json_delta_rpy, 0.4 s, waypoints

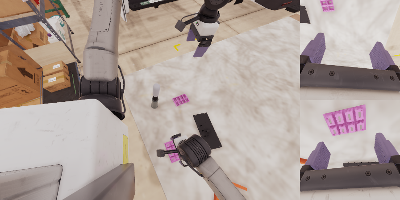R 303 34 848, -1 0 -100, -19 98 0, 94. L 411 432 1082, 0 -1 -100, 0 100 -1, 94. Base. Camera 168 60 1376, 5 42 -91, 99 -12 0

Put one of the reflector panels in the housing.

{"right": {"position": {"x": -3.5, "y": -7.9, "z": -63.0}, "rotation": {"roll": -0.1, "pitch": -0.5, "yaw": 0.5}}}
